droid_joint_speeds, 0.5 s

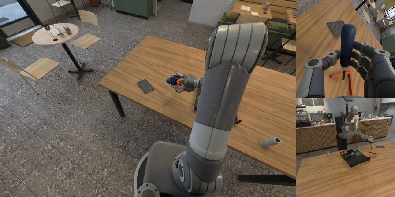R joints -12 31 -28 123 71 76 -123, 602 103 158, 40 72 -57, 79 3 61, 25, tips 0 -24 176, 30 24 178, 0 25 177, -30 24 178. Torso joints 690. Base. Head 12 56. Camera 10 172 788, 55 12 -83, 21 -98 0

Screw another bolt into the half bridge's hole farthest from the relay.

[0.49, 0.10, -0.06, -0.19, -0.46, 0.58, 0.09, 0.93, 0.000, 0.000, 0.000, 0.000, 0.000, 0.000, 0.000, 0.000, 0.000, 0.000, 0.000, 0.000, -0.001, 0.000, 0.000, 0.000, 0.00, 0.00]
